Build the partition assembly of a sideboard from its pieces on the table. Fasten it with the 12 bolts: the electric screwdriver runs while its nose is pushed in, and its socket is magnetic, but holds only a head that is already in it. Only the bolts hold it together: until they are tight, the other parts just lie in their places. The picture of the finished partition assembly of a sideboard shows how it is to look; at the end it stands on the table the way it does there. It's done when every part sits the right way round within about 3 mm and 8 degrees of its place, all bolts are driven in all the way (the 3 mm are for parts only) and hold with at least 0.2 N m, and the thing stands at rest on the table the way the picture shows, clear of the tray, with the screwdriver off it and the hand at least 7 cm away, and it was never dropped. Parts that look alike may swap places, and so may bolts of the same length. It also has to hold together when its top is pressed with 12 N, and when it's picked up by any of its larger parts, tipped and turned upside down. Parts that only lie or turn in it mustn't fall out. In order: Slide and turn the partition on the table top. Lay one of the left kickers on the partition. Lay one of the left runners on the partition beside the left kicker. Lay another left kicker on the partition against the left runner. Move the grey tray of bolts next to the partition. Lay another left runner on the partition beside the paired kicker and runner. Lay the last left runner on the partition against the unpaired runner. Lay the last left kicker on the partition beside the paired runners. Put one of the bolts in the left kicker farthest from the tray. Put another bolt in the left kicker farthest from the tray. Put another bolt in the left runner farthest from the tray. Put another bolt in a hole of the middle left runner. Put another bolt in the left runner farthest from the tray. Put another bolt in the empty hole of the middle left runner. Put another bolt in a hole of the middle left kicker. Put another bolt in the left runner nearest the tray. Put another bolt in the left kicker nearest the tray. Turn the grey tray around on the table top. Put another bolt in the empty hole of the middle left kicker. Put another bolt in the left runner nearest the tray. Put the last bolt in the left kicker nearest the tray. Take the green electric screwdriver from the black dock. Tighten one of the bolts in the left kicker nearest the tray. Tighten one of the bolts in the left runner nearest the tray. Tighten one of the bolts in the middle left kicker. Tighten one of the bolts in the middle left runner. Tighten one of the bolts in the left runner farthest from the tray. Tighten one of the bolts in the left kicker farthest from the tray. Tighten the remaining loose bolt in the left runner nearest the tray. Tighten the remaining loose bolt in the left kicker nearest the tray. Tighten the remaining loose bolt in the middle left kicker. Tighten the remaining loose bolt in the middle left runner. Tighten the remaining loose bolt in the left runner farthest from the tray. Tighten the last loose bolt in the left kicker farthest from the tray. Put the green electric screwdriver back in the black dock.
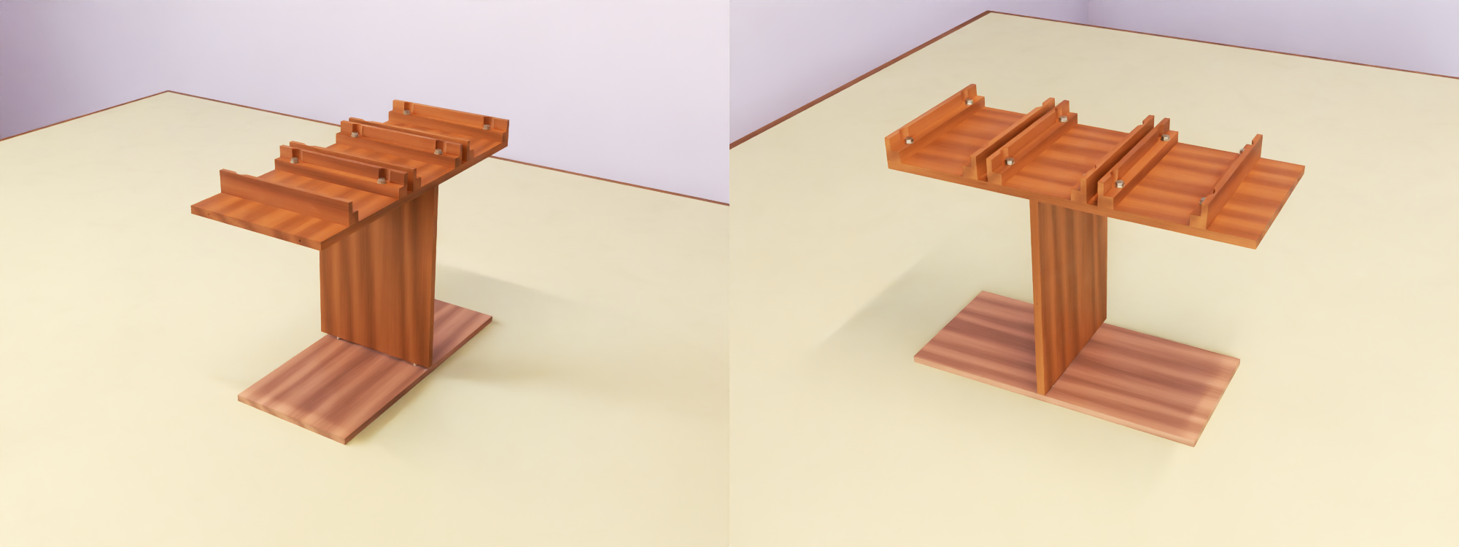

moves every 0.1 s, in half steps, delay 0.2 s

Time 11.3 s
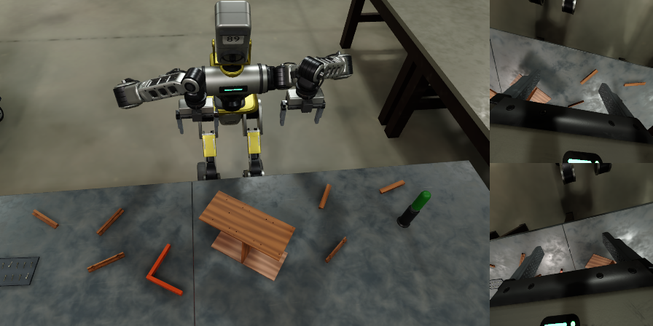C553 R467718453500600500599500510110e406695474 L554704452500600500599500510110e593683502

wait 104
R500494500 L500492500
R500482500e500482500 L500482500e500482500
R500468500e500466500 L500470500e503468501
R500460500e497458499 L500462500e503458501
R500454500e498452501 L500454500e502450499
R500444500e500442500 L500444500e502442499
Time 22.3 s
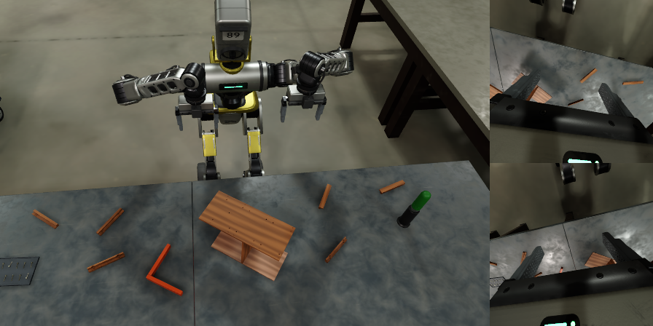C553 R467712453500600500599500510110e406691474 L554699452500600500599500510110e593679502

R500436500e499436498 L500436500e502436499
R500432500e498430496 L500432500e505428497
R500432500e495426494 L500430500e509424496
R500430500e493424490 L500430500e516420492
R500434500e491424485 L500432500e522420490
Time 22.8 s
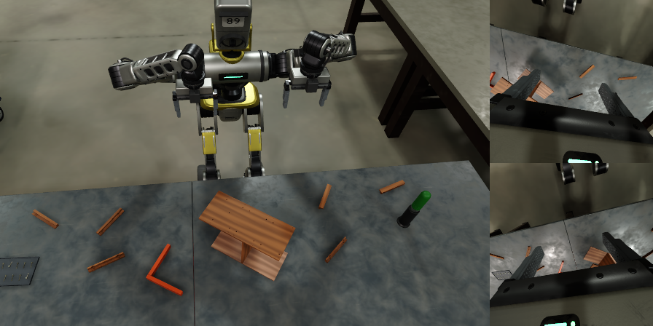C553 R467696453500600500599500510110e407676475 L554683452499600500599501510110e591664503

R500438500e487426482 L498438501e528422485
R500444500e485430478 L499444498e534426482
R500452500e484438475 L499450498e536432479
R500462500e483448473 L499460498e538440478
R500472500e483458473 L500470500e540452477
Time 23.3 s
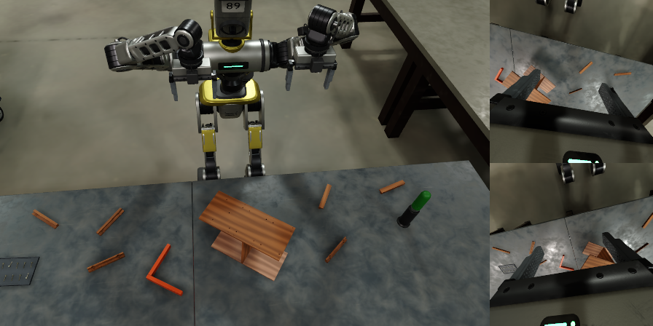C553 R467679453500600500599500510110e408659477 L554666452499600499599501510110e589647505

R500484500e484470475 L500482500e536464479
Re486482480 Le532478483
Re491490485 L499500498e523486487
hold
hold
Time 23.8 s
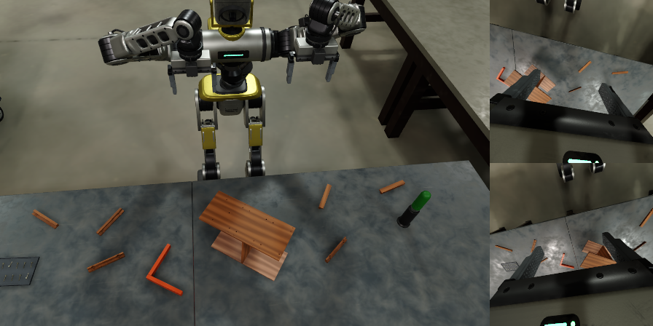C553 R467673454500600500599500510110e407652475 L554660452500600500599500510110e592639503

hold
hold
hold
hold
hold
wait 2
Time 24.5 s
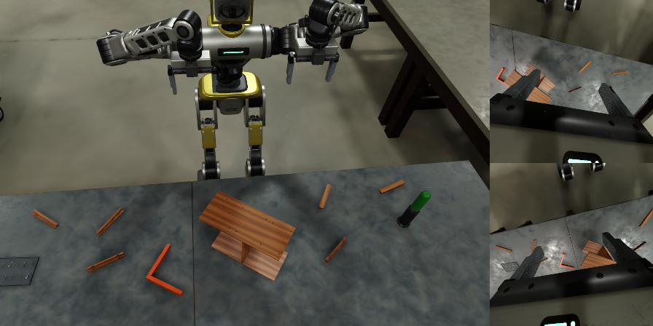C553 R467673454500600500599500510110e406651474 L554660452500600500599500510110e593638502

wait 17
R500500500500500500460 L500500500500500500460
R497504499500508500460e494494507 L502500490496498500460
R494508496497518499460e485486516 L507500477488496499460e502494508
R486514493495534498470e476476529 L515500456476494496473e503488516
R481520491492552497500e468470541 L523500436462492494500
R473526490491568495500e466480540 L529496420453490493500
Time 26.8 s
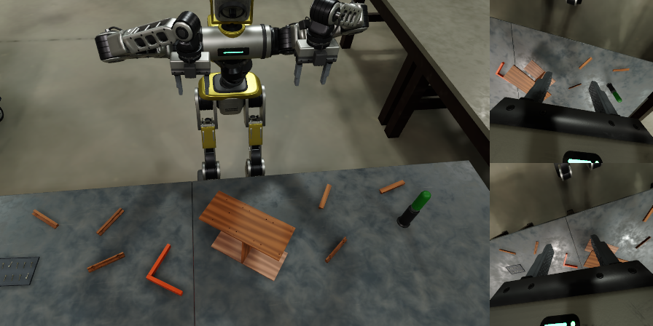C553 R466675453500600499600500500055e405650476 L555660448500600494599500512055e593638503

R471530489490578493500 L533488410446490492500
R468534488489580492500 L534478407442494489500
R467538491491580491500 L536468408441498488500
R467536491490582489500e464512526 L534460418442500485500
R466530489490582487500 L532452427441504483500
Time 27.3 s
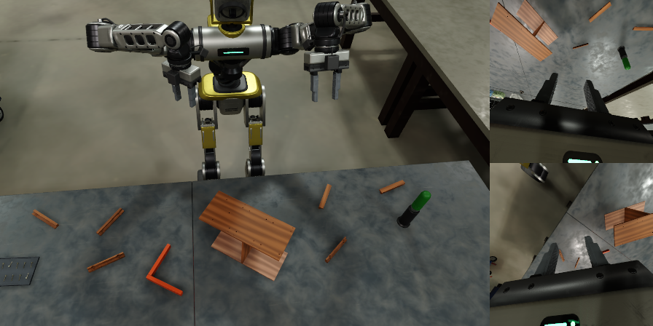C553 R458683450502599489578492438050e395647485 L563657425510586449598500519050e597639506

R466528489491580485500 L526442437442508481500
R468530488491580485500 L522434443444510480500
R470532488492580482500 L511432453446514479500
R472532487491580480500 L502434466447518476500e520514515
R470532488493580479500 L492434477450520473500
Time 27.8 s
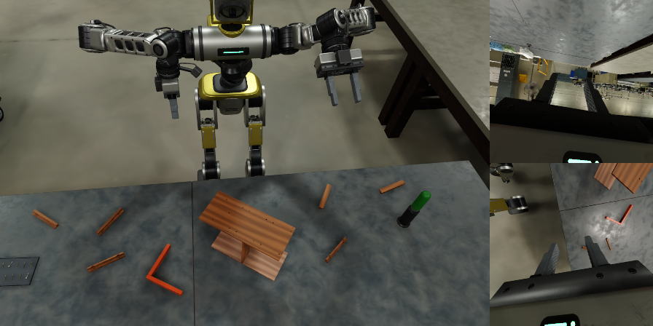C553 R450692447503598478511478403050e386652491 L570642407517546413599493515050e602642508

R470532488492578477500 L482432484453522471500
R470532488491578476500 L472436493457524469500
R470530488492578473500 L464444504458526467500
R470530488494576472500 L456452514459528464500
R470532488493576470500e478526528 L448462522463530462500
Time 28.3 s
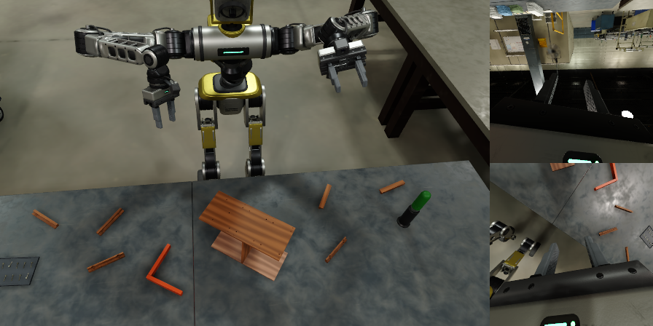C553 R441701444504595468438477425050e379659497 L566624402502500400595470502050e607647511

R471530489494570472500 L441474530466530461500
R474526492493562475500 L437484536468530460500
R482520495495546480500 L433498540472532458500
R488512497496530486500 L432516543476532454500
R492506497497516495500 L434530548478532453500
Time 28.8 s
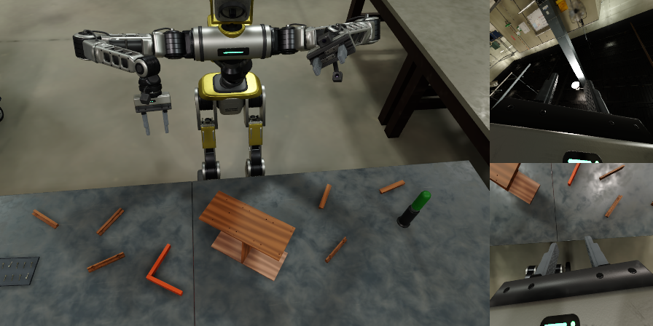C553 R434709441504591459402496480050e373667504 L550616410469473409577436493050e611653513

R497502499 L438544551480532452500
L444560550483530450500
L451572551486528447500
L458582553490528445500e505482529
L466590551492526446500
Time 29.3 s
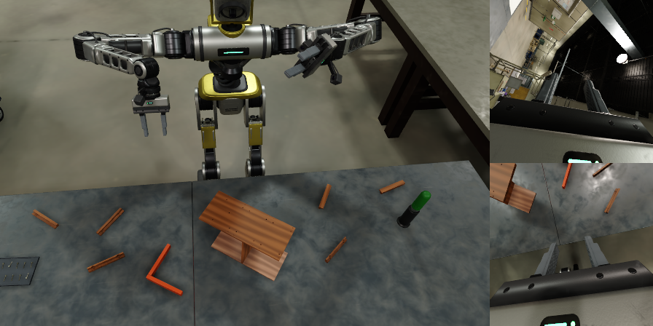C553 R432710440504590458400499490050e372669505 L533628424433481428537408491050e614655517

L480600547494524445500
L492606548495522443500
L504610547499520441500e500486524
L515614542501518440500e503498516
L529614533501514440500e505506511
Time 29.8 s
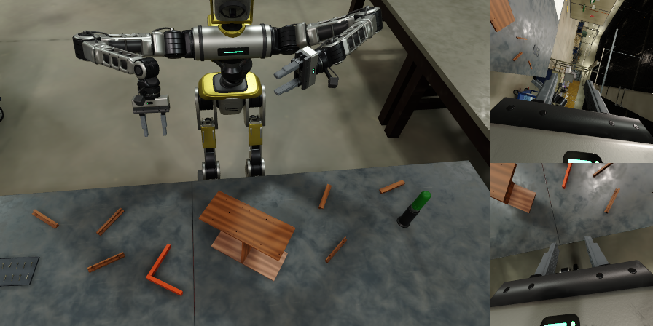C553 R432710440504590458401499490050e372669505 L527655438417517446483402495050e615651525

L540608530501512440500e507510510
L553602528503510439500e507514510
L564598528503506437500e510518507
L576590526503502437500e512524507
L587584526504500438500e513532509
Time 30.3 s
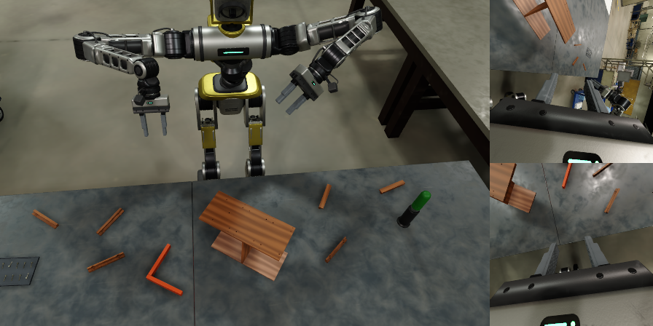C553 R432710440504590458401499490050e372669505 L538685447434561456432427499050e617653529

L597570523504498438500e512536507
L602556521505494440500e511534506
L597546519503492446500
L587538517501492451500
L566526513500492462500
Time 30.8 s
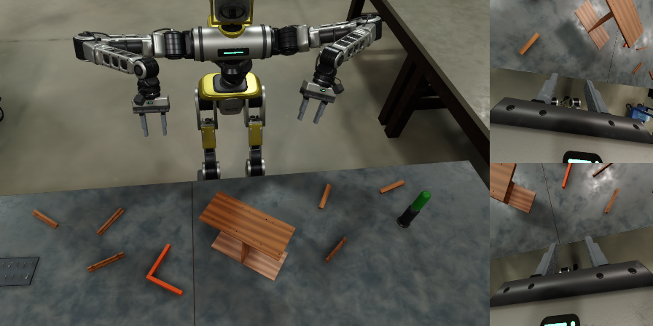C553 R432710440504590458401499490050e372669505 L564705453479588458403475495050e621662531

L542514509502494475500
L521506503
L506502499500500496500
hold
L498500501
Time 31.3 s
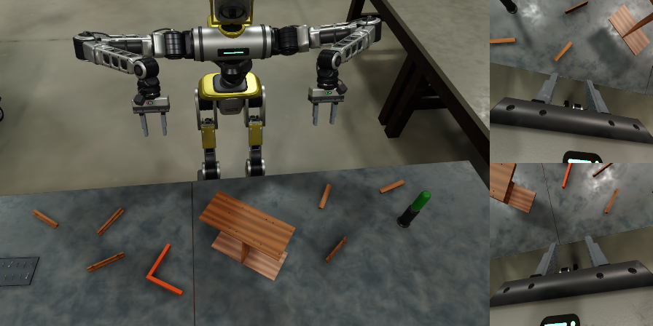C553 R432710440504590458401499490050e372669505 L577710456504591458401499490050e622665533

hold
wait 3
B500500499
R496500502 L496500497 B500500494
R490500507500502500500 L492500493500502500500 B500500488
R483500510500504500500 L485500487500506500500 B500500480
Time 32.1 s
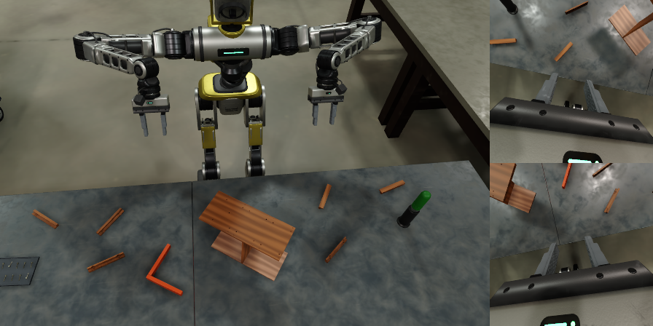C553 R432710441504590458400499490050e372669505 L576710455504591458400500490050e622665533

R479500512500506500500 L480500485500506500500 B500500473
R477500513500506500500 L479500483500506500500 B500500467
R478500515500506500500 L477500484500506500500 B500500461
R481500516500506500500 L478500486500506500500 B500500455
R481500516502506499500 L479500488500506500500 B500500449
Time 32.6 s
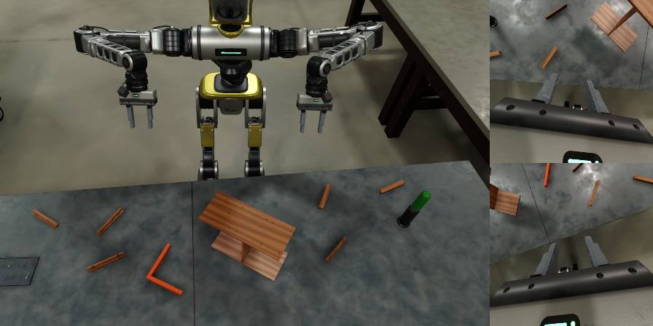C553 R417710450498590457400499504050e367672520 L562710444498591458400500505050e618661518

R481500516502506499500 L480500490500506500500 B500500443
R483500517500506500500 L480498490500504500500 B500500438
R485500516 L479498492500504500500 B500500434
R487500515500504500500 L482500495500504500500 B500500430
R492500515500504500500 L485500496501504502500 B500500426
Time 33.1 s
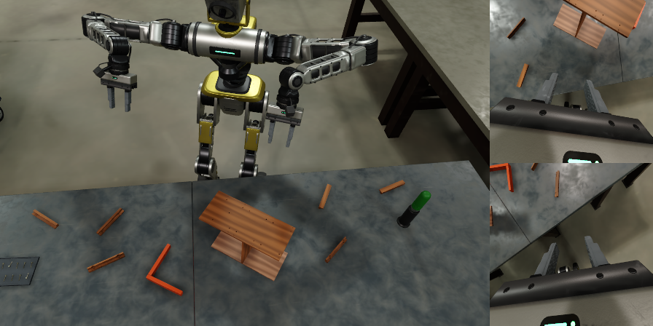C553 R393710474487591460405500531050e363676552 L532710430488591460405500530050e604658489

R493500514500504500500 L485500496499504503500 B500500423
R494500511 L486500498498504501500 B500500421
R493500510500502500500 L489500501 B500500419
R497500508500502500500 L491500500500502500500 B500500418
R499500507500502500500 L494500501 B500500417
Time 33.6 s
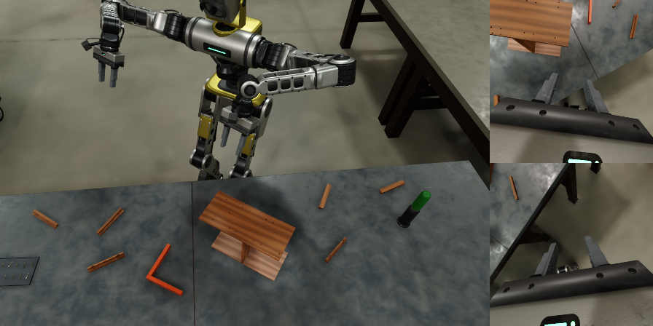C553 R374710510475590466419500559050e370680593 L491710425475591466420500560050e579656459

R500500504 L496500502 B500500417
R499500503 L498500501 B500500417
B500500418
R499500498 L502500499 B500500420
R500500496 L505500497 B500500422
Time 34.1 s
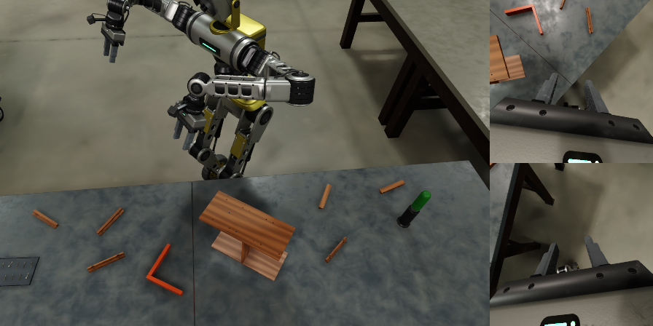C553 R368710551465590475443500582050e390681631 L450710432465591476443500582050e544655436

R501500493 L507500497 B500500425
R499500489502498499500 L509500496500498500500 B500500428
R497500488 L510500493500496500500 B500500432
R496500486500496500500 L512500492 B500500436
R496500486 L514500491500496500500 B500500441
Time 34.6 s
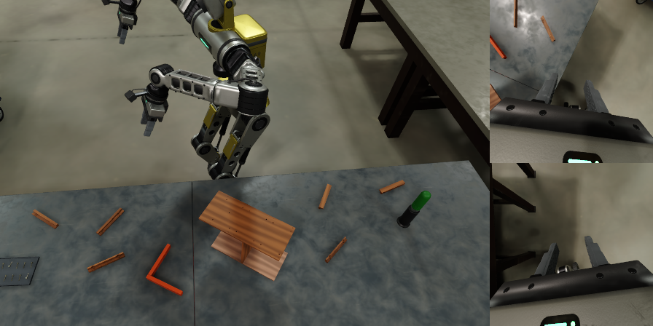C553 R372710586460591487468500595050e416680657 L420710449460591487468500595050e510656426

R494500483500496500500 L515500489500496500500 B500500446
R493500481500494500500 L514500487500496500500 B500500452
R493500479 L515500484500496500500 B500500458
R491500480500496500500 L517500483500494500500 B500500464
R490500478500494500500 L517500483500494500500 B500500470
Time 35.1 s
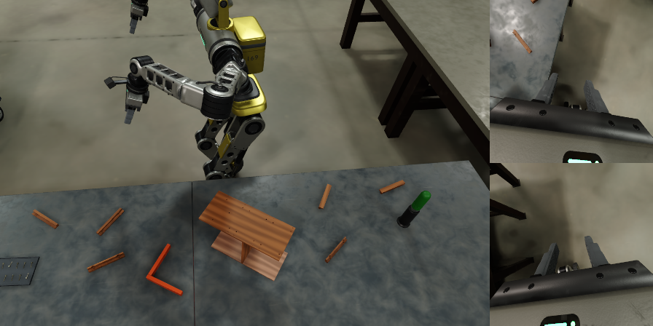C553 R380710606458591493484500599050e438677669 L403710463459591494485500599050e486658424

R490500478500494500500e484478490 L517500483500494500500 B500500477
R487500477500494500500 L518500481500494500500 B500500484
R486498475501494502500 L518500478500494500500 B500500491
R488500475500494500500 L519500480500494500500 B502500497
R490500478500494500500 L517500483500494500500 B509500500
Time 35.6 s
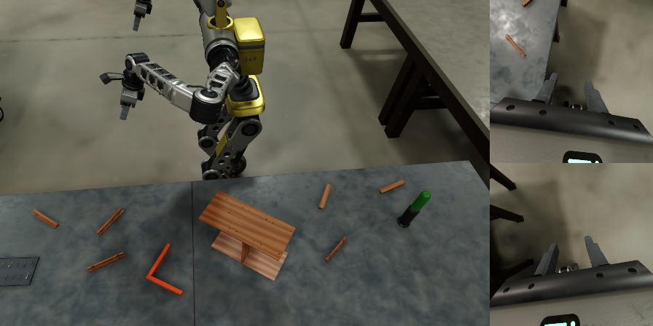C553 R382710610458591495488500599050e446672672 L400710466458591495488500599050e478662423

R491500485 L509500487 B520500500
R491502491500498500500 L503502492 B533500500
B544500500
R497502499 B553500500
B559500500
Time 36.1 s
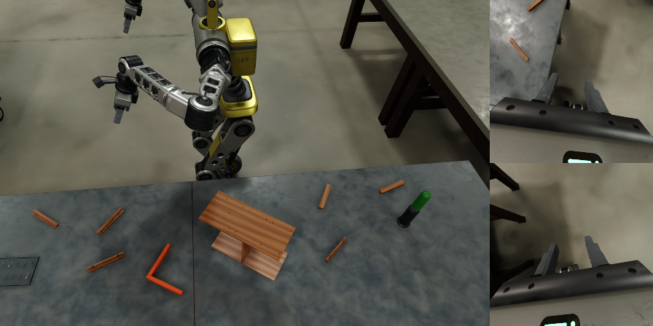C553 R370710605458590494485500599050e434669669 L393710462458591494485500599050e474666420

B562500500
B563500500
B563500499
B560500499
B554500500
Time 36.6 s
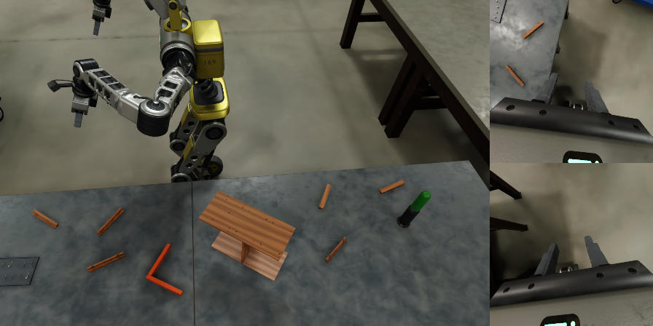C553 R337710600458591494485500599050e403669664 L360710456458591494485500599050e443666416

B546500500
B536500500
B525500500
B513500500
L504498498 B503500502
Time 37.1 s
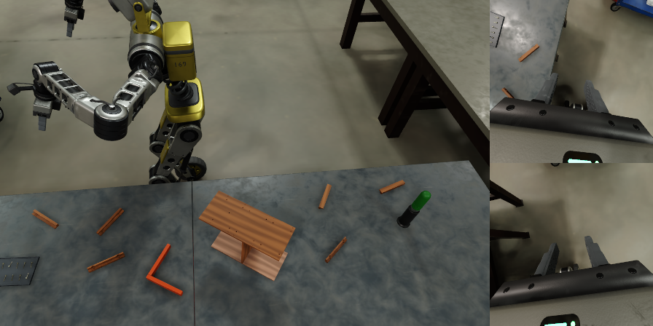C553 R311710596458591494485500599050e375669660 L334710453459591494485500599050e415666411

R500498496500498500500 L507498497500498500500 B499500508
R495498485500496500500 L513498490500496500500 B499500517
R488500475500494500500 L518500481500494500500 B500500527
R486500469500492500500 L522502476500492500500 B501500535
R489500468500492500500 L527500478500492500500 B501500543
